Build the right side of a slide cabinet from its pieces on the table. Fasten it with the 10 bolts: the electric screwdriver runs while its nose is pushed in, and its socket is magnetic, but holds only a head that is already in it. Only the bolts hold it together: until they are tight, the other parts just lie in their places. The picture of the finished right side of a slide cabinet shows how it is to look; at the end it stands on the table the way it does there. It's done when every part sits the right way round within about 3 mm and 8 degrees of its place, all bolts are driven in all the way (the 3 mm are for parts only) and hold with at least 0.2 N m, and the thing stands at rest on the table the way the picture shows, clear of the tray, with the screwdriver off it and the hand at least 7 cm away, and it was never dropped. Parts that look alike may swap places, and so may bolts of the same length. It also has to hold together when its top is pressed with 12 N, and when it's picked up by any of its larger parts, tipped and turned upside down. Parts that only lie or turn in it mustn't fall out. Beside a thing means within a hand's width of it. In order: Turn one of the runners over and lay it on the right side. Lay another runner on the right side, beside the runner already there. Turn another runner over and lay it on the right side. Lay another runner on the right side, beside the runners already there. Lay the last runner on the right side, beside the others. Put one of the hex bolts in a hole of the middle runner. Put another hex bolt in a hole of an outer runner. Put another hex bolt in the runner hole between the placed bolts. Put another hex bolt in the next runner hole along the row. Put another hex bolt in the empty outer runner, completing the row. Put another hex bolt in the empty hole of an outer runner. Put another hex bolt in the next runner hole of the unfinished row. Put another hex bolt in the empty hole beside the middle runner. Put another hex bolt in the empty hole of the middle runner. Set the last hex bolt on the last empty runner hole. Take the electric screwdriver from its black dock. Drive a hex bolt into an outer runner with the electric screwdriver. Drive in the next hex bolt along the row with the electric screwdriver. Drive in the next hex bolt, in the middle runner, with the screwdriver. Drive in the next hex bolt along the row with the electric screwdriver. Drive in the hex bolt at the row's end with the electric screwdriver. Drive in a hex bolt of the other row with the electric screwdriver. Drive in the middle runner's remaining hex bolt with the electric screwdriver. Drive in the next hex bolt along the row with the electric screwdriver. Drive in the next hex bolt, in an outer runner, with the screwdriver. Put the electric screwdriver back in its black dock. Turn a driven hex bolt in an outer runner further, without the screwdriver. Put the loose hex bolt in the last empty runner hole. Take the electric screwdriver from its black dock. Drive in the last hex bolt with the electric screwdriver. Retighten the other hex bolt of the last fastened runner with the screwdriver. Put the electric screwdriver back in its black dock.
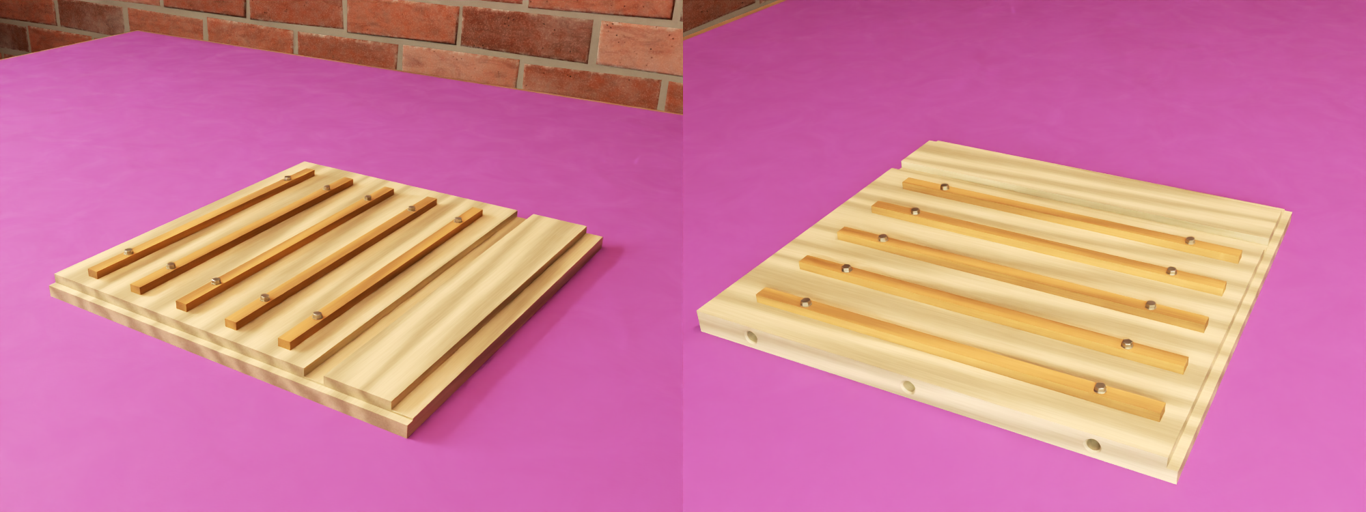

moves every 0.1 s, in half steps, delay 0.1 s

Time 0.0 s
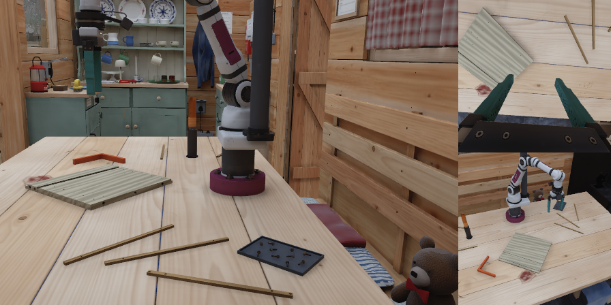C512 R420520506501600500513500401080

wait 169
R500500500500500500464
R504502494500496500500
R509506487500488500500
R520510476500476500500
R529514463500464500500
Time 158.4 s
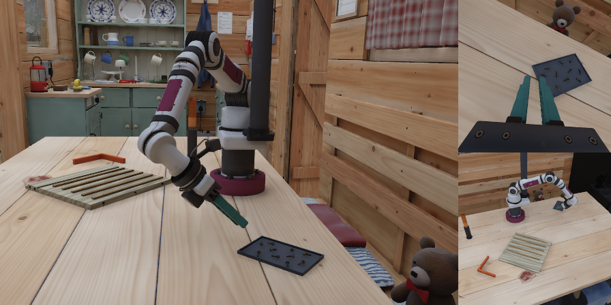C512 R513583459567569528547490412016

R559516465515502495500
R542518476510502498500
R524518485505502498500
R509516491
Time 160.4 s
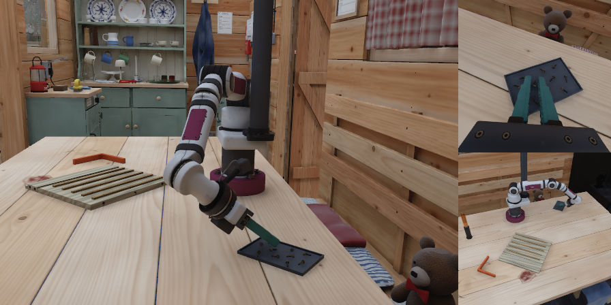C512 R525588452569563535546499411013

R499512498500502500500
R499514498
R499514498
R499510498
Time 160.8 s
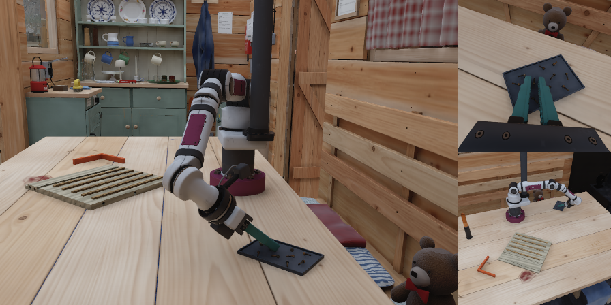C512 R524591452570563535545499411013

R500506500
hold
hold
R498502501498500501487
hold
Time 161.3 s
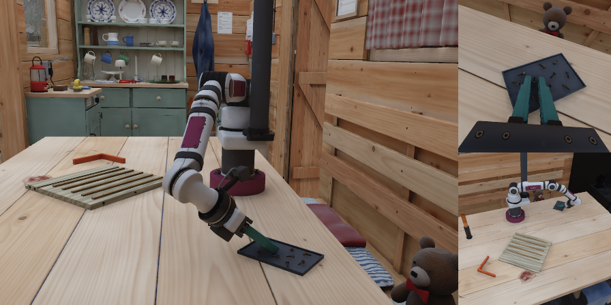C512 R524592452570563534545499411013

R500502500
hold
hold
hold
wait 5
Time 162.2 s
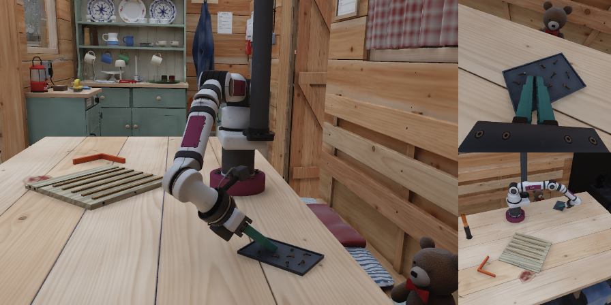C512 R524592452569563534545499411006

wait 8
R500498500
R493492499498502501500
R480484500495502498500
R460480503488502497500
R436480505481502498500
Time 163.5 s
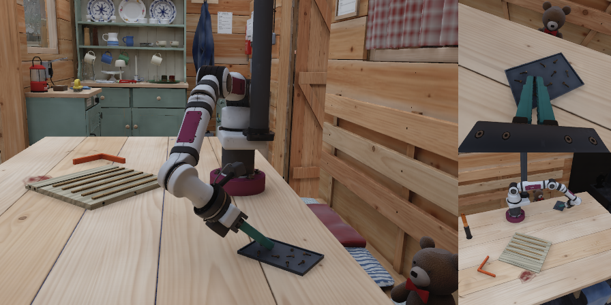C512 R521590452570564531544496410006

R418482509477502497500
R408484511472502497500
R405486517471502500500
R404488522472502502500
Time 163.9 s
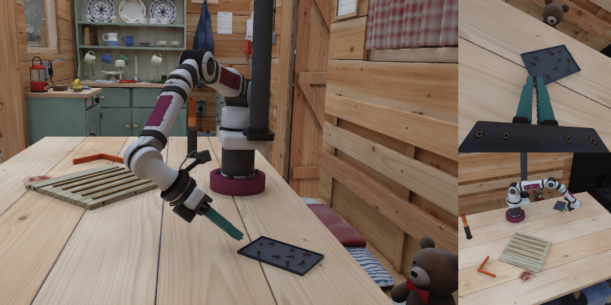C512 R504586454573567517541478412006

R402488527470502503500
R403488533469500505500
R405488537470500507500
R408488540471500509500
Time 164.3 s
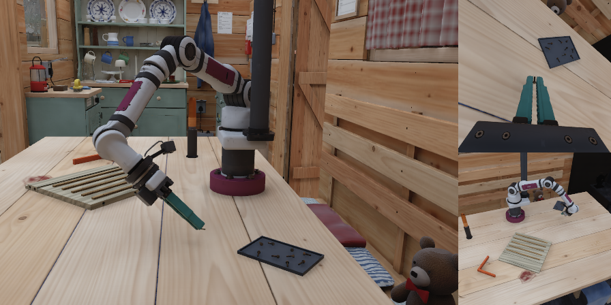C512 R484584459571570501540460418006

R410490543471500509500
R412490549472500511500
R414490552473500512500
R416490556474500516500
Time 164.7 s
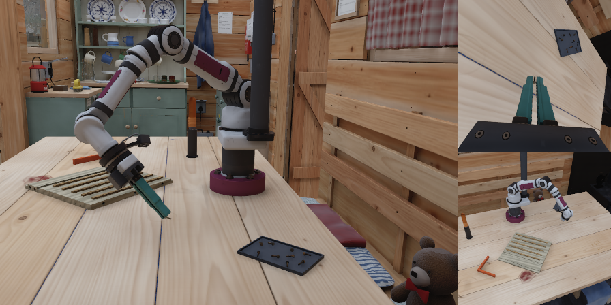C512 R466581469567573484542446428006

R418492561477500517500
R423492563477500517500
R429492565476500520500
R434492572479498521500
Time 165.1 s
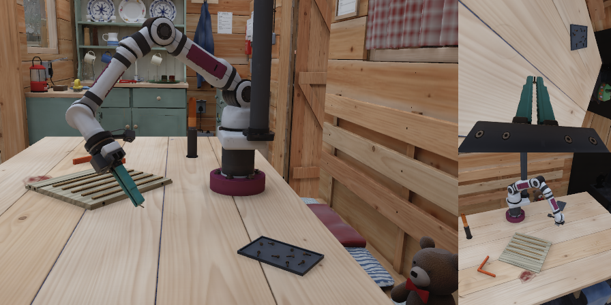C512 R449580481558576470548438438006

R436492577479498523500
R439492578482498524500
R442496581483498525500
R449500585486498526500
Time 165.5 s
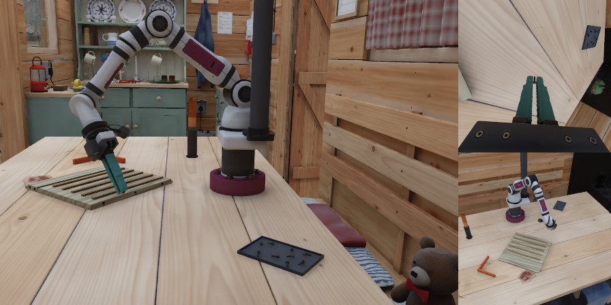C512 R436578497546579458559438448006

R454500591486498528500
R458496596489498529500
R463496598491498528500
R468500598494498529500
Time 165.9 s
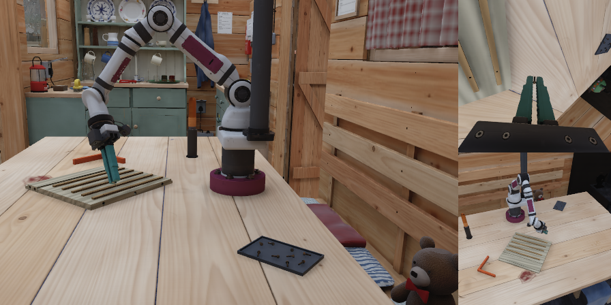C512 R426577516530581450571446455006

R474504598496496530500
R479504599499496531500
R487504601501496530500
R493502600501496530500
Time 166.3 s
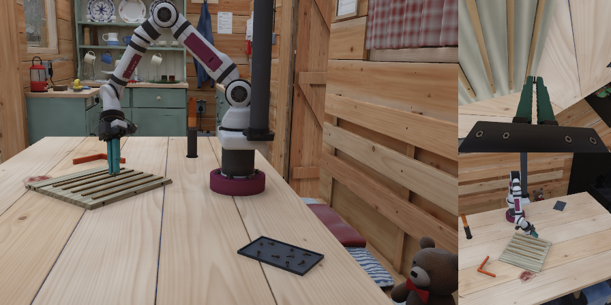C512 R421578536513583446582461458006

R499504599503496530500
R505506599507496530500
R514508597510496531500
R517510595512496527500
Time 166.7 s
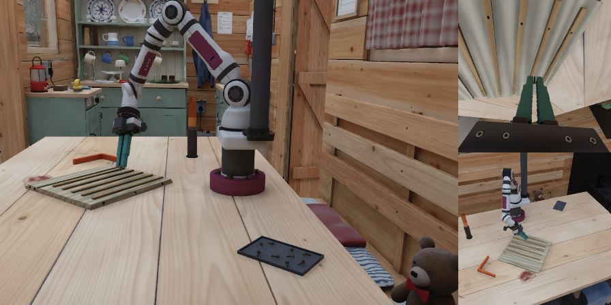C512 R422579559493585448590483460006

R519514586513496525500
R519518570511496519500
R516522550508496514500
R509526529506498508500
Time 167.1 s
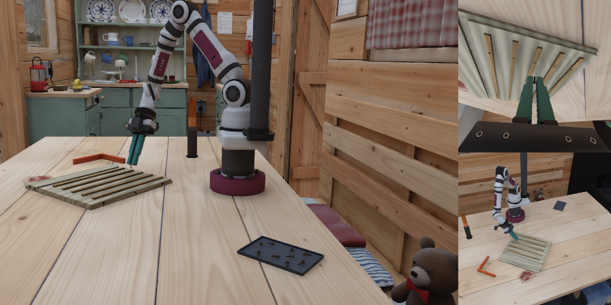C512 R425582573482586453592498461006

R503522512
R500514504503500501500
hold
R500502500
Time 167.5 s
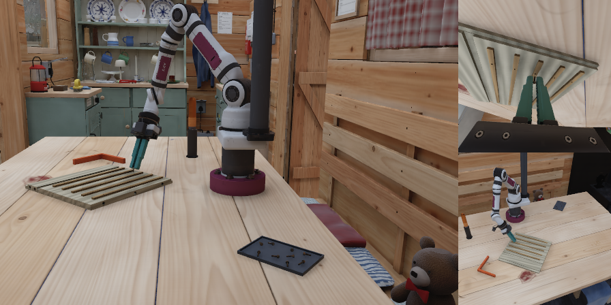C512 R426585576480587455592502462006

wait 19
R501502502
hold
hold
R502500499
R502502499
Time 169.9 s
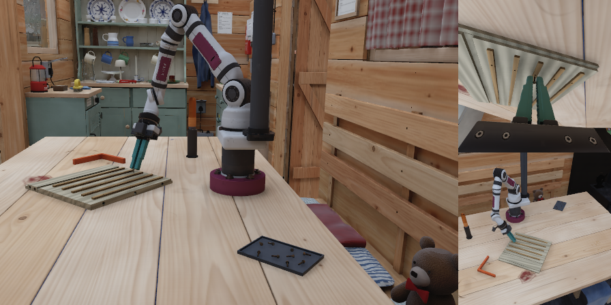C512 R426586576480587455592502462006

hold
R500502500
hold
R500502500
R500502500
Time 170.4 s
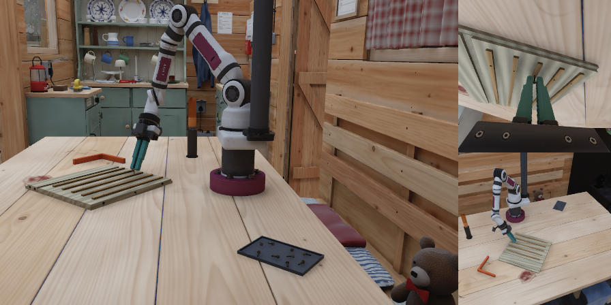C512 R426586576480587455592502462006

R500504500
hold
R500504500
R500504500
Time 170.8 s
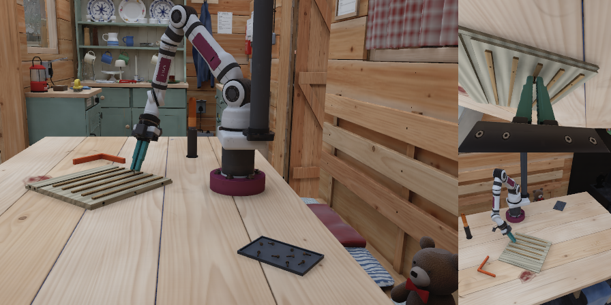C512 R426587576480587455592502462006

hold
hold
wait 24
R500500500500500500515
R500500500500500500507
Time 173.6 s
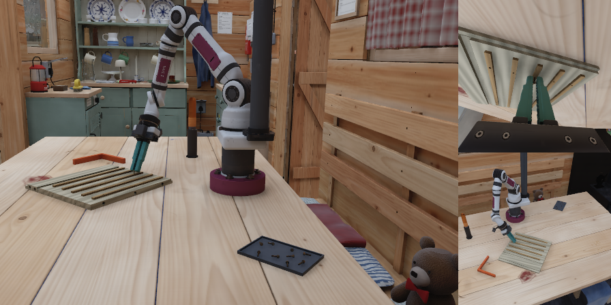C512 R426587576480587455592502462006

hold
hold
hold
R500498500
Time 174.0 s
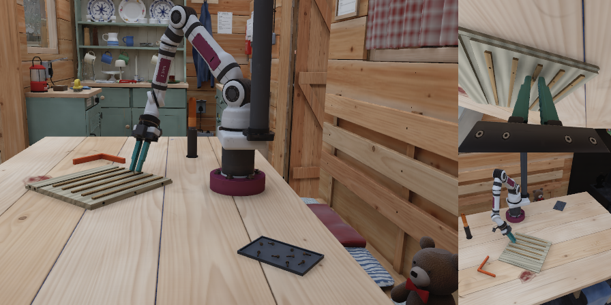C512 R426587576480587455592502462013

R499492498500500500503
R503484488498502496500
R507478473495504494500
R513474452492506488500
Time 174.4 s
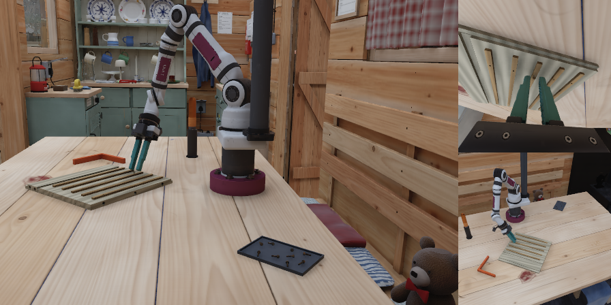C512 R426586575480587455592501461016

R519472432490510483500
R526476418490512478500
R533482408488514475500
R537484404487514471500
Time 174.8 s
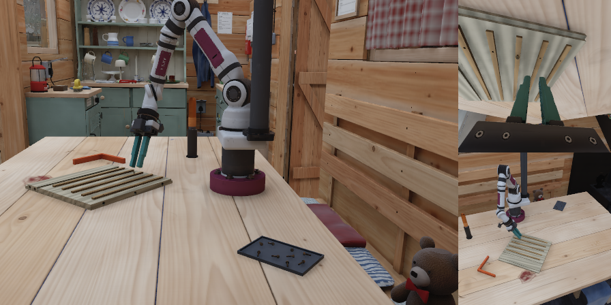C512 R430580562487586452589489455016

R539482403488514468500
R542484404490514469500
R545486405492514468500
R550490407493514466500
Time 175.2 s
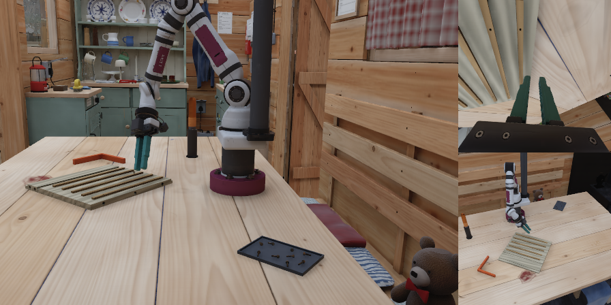C512 R438577542500585447579468448016

R555492409495514465500
R560496409498514466500
R560500411499514465500
R562504415503514463500
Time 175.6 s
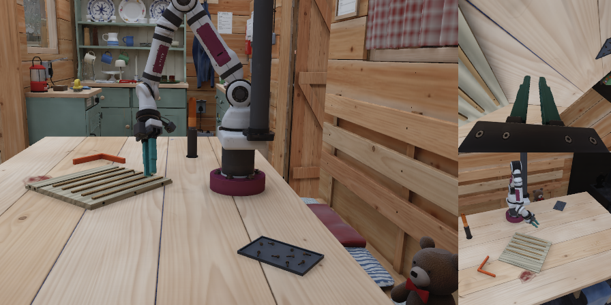C512 R450576523514582445563450441016

R562504415505514463500
R565506416506514464500
R566508417508514465500
R566508419511514466500
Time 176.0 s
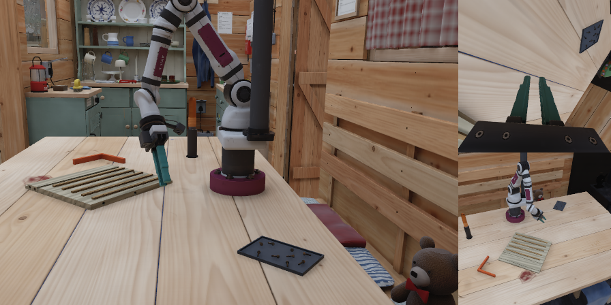C512 R463577506529580447543440433016

R569506420513512466500
R573506423514512467500
R574510427516512468500
R577512428518512468500
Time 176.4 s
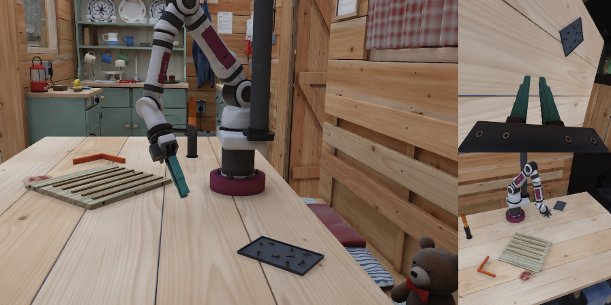C512 R477578489543577452522440423016

R578510429519512469500
R579510433520510471500
R584510433521510473500
R586510437523510474500
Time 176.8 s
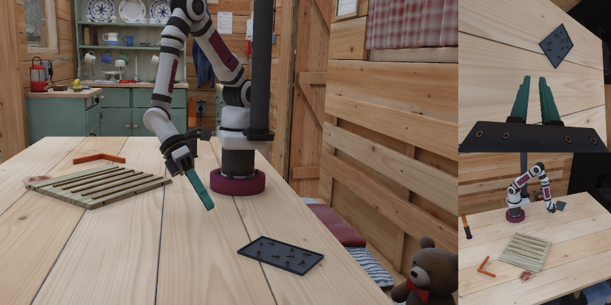C512 R496581473557573461503452413016

R586508439524510476500
R584506444525508478500
R585504446525508478500
R588504447526508479500
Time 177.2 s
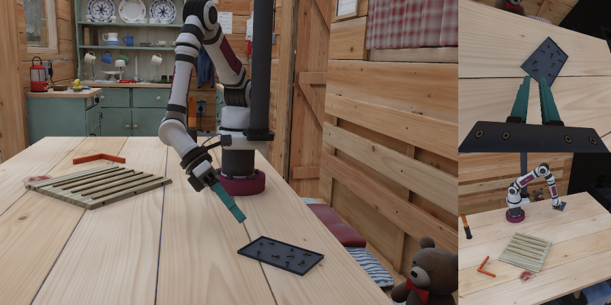C512 R512582463565570470492467406016

R592504447527508481500
R590506452526506484500
R581510461522506486500
R565516468519506489500
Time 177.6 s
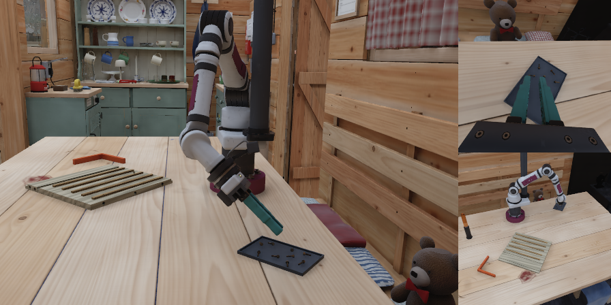C512 R530583452572566481485488402016

R546520477512504492500
R526518486506502495500
R511516495
R502510499
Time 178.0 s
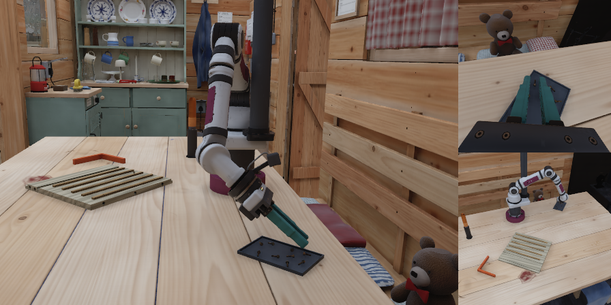C512 R541587447576564486483500402016

hold
hold
hold
hold
hold
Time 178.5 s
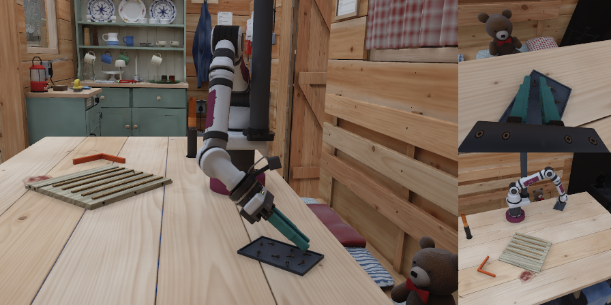C512 R541588447576564486482499402016

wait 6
R500502500500500500495
R500504500
R500506500500502500500
R501508497
R501512497500502500500
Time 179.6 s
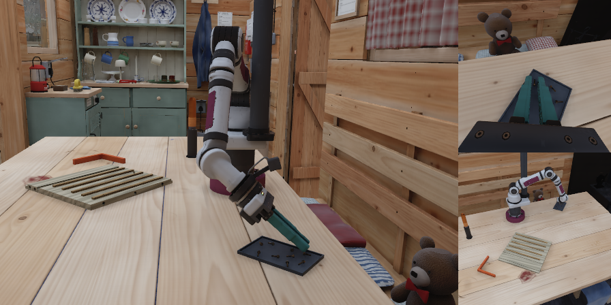C512 R541589447576564485482499402011

R500514500
R500512500
R500508500
hold
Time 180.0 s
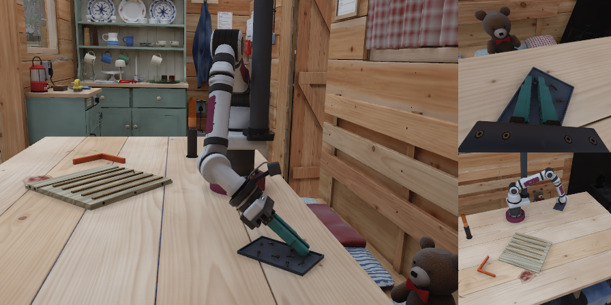C512 R541591447576564485481500402011

R500502500
R500502500500500500489
hold
hold
hold
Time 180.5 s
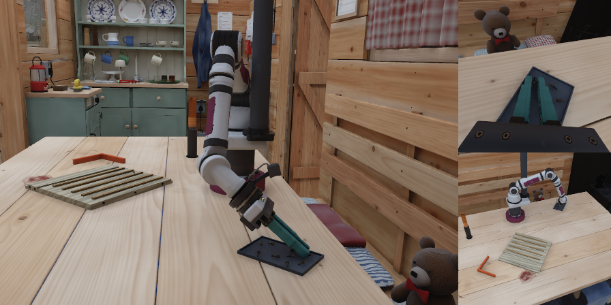C512 R541592447576563485481499402006

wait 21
R498498501
R495494502501502502500
R484488507500504504500
R469484514501506508500
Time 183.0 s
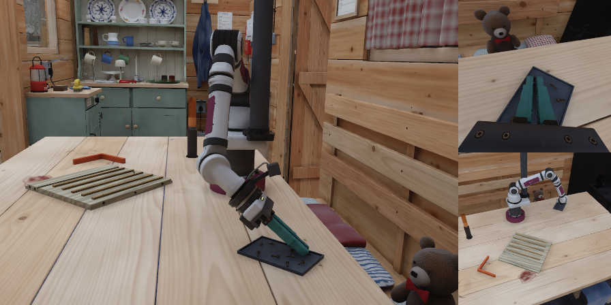C512 R541591447575564484480499402006

R449482528503510512500
R432484538506516517500
R420488547505518522500
R416490552506520523500
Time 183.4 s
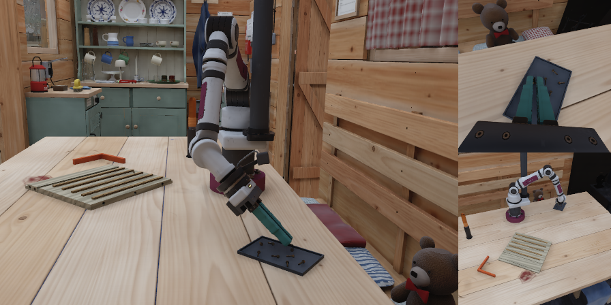C512 R529587453567571478470498404006

R417490553508520523500
R419490554511520524500
R421490558511522524500
R422490560512522525500
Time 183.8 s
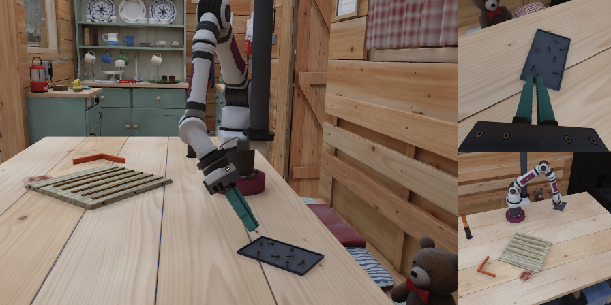C512 R514586463553580473459497409006

R423490563513522525500
R422490566513522525500
R423492568515522524500
R426492569516522526500
